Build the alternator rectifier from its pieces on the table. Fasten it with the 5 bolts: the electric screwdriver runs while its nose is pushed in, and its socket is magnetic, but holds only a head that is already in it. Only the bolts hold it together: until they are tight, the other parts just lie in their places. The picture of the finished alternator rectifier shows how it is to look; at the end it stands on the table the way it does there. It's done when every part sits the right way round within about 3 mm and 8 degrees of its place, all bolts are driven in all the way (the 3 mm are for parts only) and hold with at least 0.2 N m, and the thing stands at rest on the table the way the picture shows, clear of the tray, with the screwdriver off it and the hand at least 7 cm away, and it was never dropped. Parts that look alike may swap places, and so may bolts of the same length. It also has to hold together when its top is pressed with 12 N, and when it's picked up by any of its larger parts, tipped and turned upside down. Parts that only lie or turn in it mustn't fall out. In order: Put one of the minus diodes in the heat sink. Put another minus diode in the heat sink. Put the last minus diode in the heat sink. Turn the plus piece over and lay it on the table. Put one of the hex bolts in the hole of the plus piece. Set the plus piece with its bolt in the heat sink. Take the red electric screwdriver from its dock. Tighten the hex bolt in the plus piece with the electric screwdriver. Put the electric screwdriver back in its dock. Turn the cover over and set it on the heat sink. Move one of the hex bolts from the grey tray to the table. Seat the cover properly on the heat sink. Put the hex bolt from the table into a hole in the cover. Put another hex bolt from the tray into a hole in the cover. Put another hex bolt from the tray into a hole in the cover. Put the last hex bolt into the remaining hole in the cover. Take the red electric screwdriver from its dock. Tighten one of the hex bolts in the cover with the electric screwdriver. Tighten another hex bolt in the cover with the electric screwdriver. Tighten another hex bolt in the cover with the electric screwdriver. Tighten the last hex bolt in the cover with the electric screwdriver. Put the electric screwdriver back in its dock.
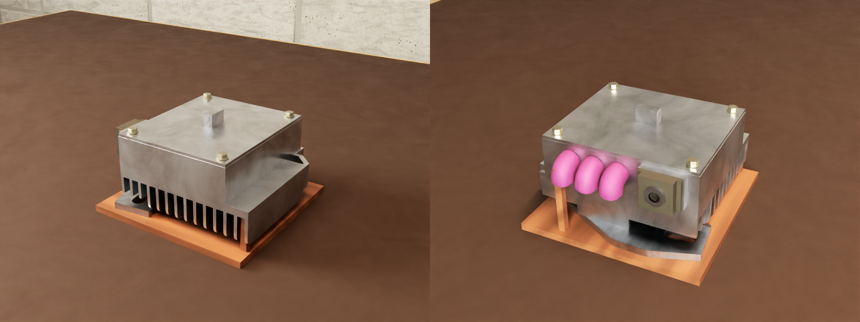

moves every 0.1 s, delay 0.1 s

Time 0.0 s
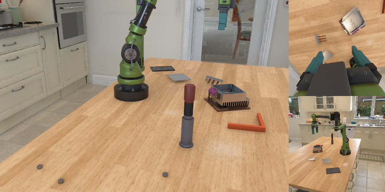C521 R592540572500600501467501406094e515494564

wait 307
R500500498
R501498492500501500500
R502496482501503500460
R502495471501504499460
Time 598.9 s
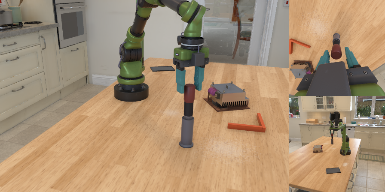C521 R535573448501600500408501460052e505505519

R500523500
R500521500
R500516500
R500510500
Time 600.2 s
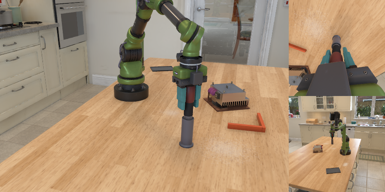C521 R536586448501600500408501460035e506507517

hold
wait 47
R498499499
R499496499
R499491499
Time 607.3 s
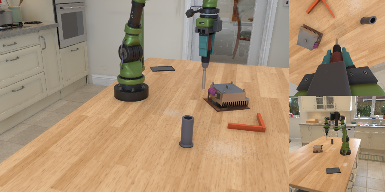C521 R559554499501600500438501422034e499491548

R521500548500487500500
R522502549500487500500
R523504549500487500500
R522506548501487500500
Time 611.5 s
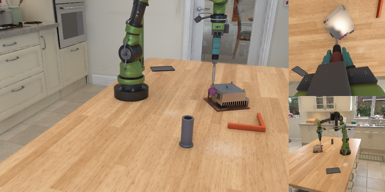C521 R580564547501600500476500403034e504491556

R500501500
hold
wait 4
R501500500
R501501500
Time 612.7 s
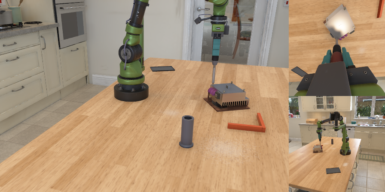C521 R580565547501600500476500403034e504491555

R500504500
R500504500
R500505500
R500505500
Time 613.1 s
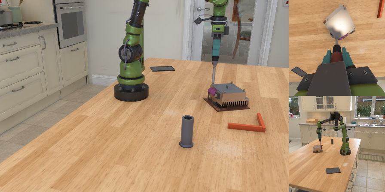C521 R580566547501600500476500403034e504491555

R500505500
R500504500501500500500
hold
R499504500
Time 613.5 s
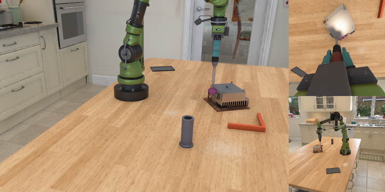C521 R580567547501600500477500403034e505491555

hold
R500504501
R500504501
hold
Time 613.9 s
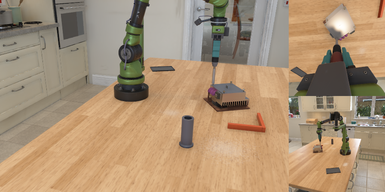C521 R580567547500600500476500403034e505491555

hold
hold
R500504501
hold
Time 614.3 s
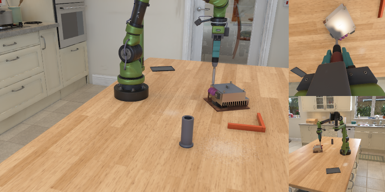C521 R580567547500600500476500403034e505491555

R500504501
hold
R499505501
hold
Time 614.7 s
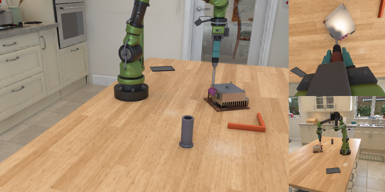C521 R580567547500600500476500403034e505491555

hold
R500504500
hold
R500505500
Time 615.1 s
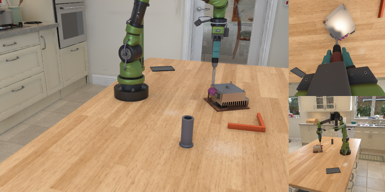C521 R580568547501600500476500403034e505491555

hold
hold
R500505500
hold
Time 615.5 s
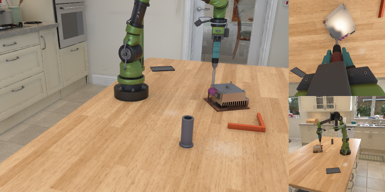C521 R580568547500600500476500403034e505491555

hold
hold
R500505500
hold
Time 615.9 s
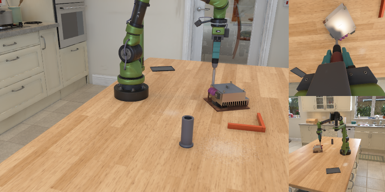C521 R580568547500600500476500403034e505491555

hold
hold
hold
hold
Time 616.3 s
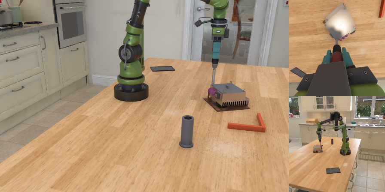C521 R580569547500600500476500403034e505491555

hold
hold
hold
hold
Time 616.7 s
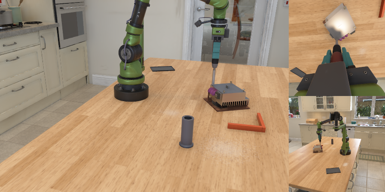C521 R580569547500600500476500403034e505491555

hold
hold
hold
hold
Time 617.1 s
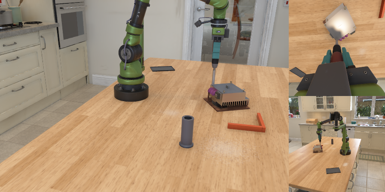C521 R580569547500600500477500403034e505491555

R499504500
hold
hold
hold
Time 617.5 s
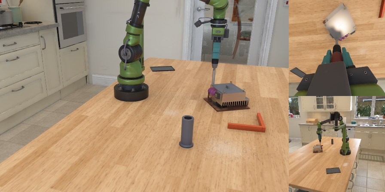C521 R580569547501600500477500403034e505491555

hold
hold
hold
hold
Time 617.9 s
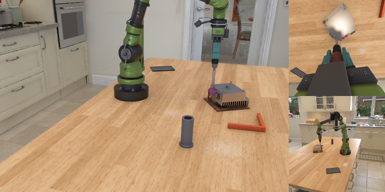C521 R580569547501600500476500403034e505491555

hold
hold
hold
hold
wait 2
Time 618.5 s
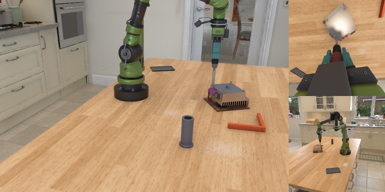C521 R580569547501600500476500403034e505491555

hold
hold
hold
hold
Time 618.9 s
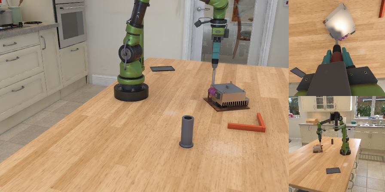C521 R580569547501600500476500403034e505491555

hold
hold
hold
hold
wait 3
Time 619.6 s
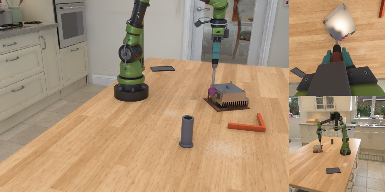C521 R580569547501600500476500403035e505491555

hold
hold
hold
hold
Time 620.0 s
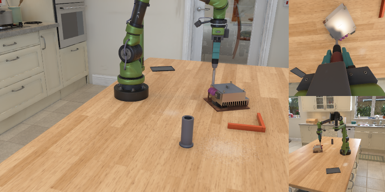C521 R580569547501600500476500403034e505491555

hold
hold
hold
hold
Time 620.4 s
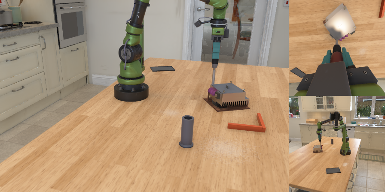C521 R580569547501600500476500403034e505491555

hold
hold
hold
hold
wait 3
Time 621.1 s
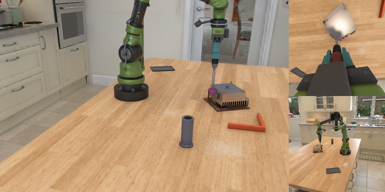C521 R580569547501600500476500403034e505491555

hold
hold
hold
hold
hold
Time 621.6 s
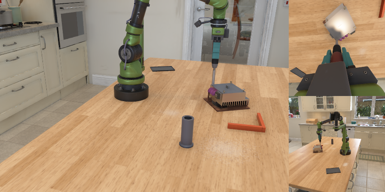C521 R580569547501600500476500403034e505491555

hold
hold
hold
hold
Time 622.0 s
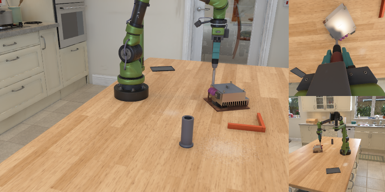C521 R580569547501600500476500403034e505491555

R500502500
R500499500
R500494500
R500488501
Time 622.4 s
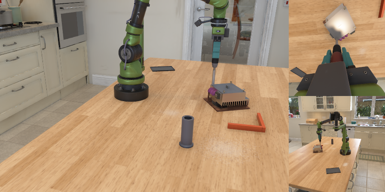C521 R580568547500600500476500403034e505491555

R505484501
R512486502
R521491503
R528495504
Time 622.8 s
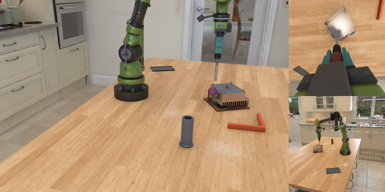C521 R584563547500600501476501403034e506492555

R531497504
R530498503
R524498502
R516499501
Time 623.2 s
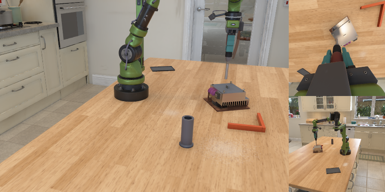C521 R596562548500600501477501403034e518496552

R508499500
hold
hold
hold
hold
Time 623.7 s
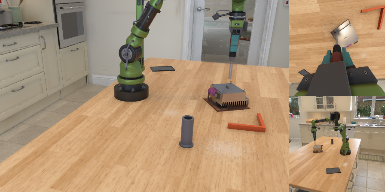C521 R599561549500600501477501403034e522498551

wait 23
R502500501
R504500503
R505502506
R506504507
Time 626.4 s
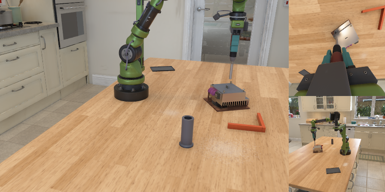C521 R600562549500600501476501403034e522499551

R505504505
R503504502
R501503501
hold
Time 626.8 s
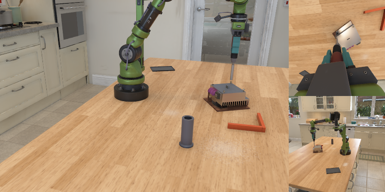C521 R602564551500600501477501403034e524500551

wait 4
R500500499
R500501499
R500502499
R500502500
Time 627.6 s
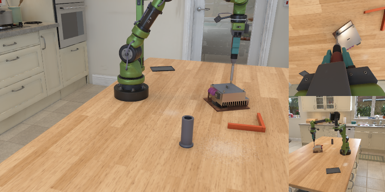C521 R602565551500600501477501403034e525500551

R500502500
R500502499
R499502499
R499503499
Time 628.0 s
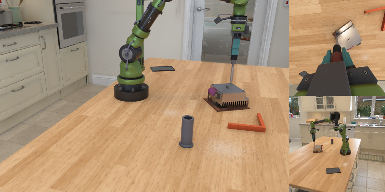C521 R602566551500600501476501403034e525500551

R500505499
R500505499
R500505499
R500505499
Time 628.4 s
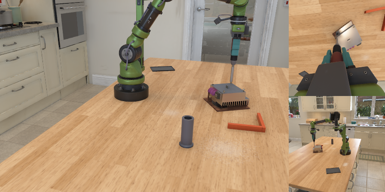C521 R602566551501600501477501403034e525500551

R499505499
R499504500
R500504500
hold
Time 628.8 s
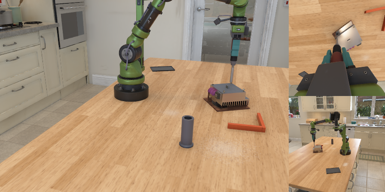C521 R602567551501600501477501403034e524500551

hold
R500504500
hold
R500504499
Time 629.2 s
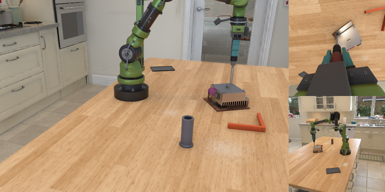C521 R602567551501600500477501403034e525500551

R499504499
R499505499
hold
R500504500
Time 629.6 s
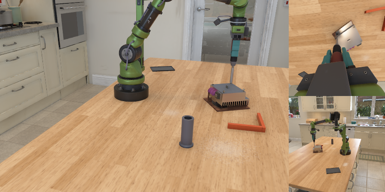C521 R602567551501600501477501403034e524500551

hold
R500504500
R500505500
hold
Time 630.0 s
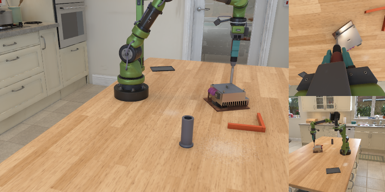C521 R602568551501600501477501403034e525500551

hold
hold
R499505500
R499505499
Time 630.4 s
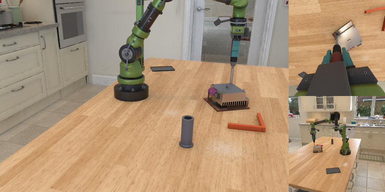C521 R602568551501600501477501403034e525500551

hold
R500505499
hold
R500505500
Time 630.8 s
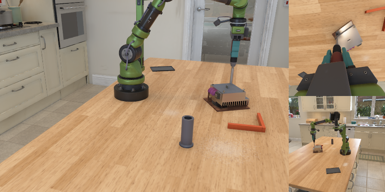C521 R602568551501600501477501403034e525500551

hold
R500505499
R500505499
hold
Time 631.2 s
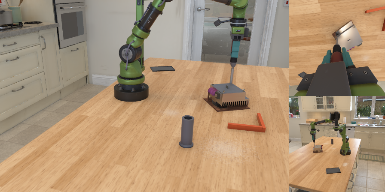C521 R602568551500600501477501403034e525500551

hold
hold
hold
hold
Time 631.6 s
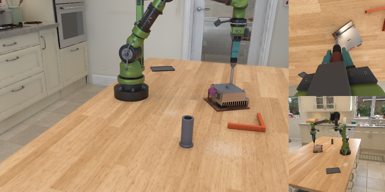C521 R602569551500600501477501403034e525500551

hold
hold
hold
hold
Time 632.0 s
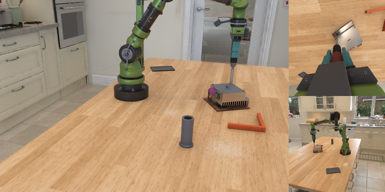C521 R602569551500600501477501403034e525500551

hold
R500505500
hold
hold
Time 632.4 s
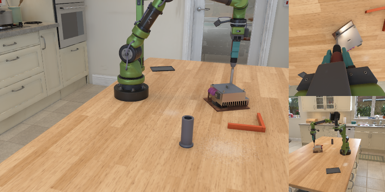C521 R602569551500600501477501403034e525500551

hold
hold
hold
hold
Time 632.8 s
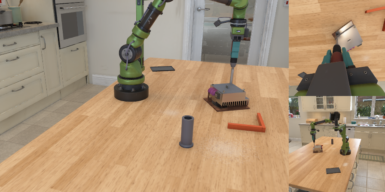C521 R602569551500600501477501403034e525500551

hold
hold
hold
hold
